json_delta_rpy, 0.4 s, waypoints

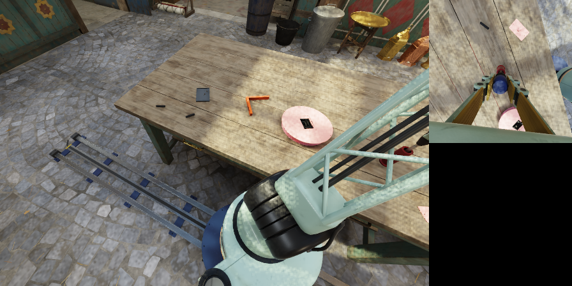R -51 -648 216, 0 -1 -100, -3 100 -1, 37. Base. Camera 41 173 664, 48 -29 -83, -51 -86 0

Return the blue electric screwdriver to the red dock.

{"arm": {"position": {"x": 0.9, "y": 0.6, "z": -41.9}, "rotation": {"roll": -0.6, "pitch": 0.0, "yaw": 0.0}, "grip": 0.15}, "base": {"forward": 0.0, "left": -0.1, "turn_left": 0.0}}
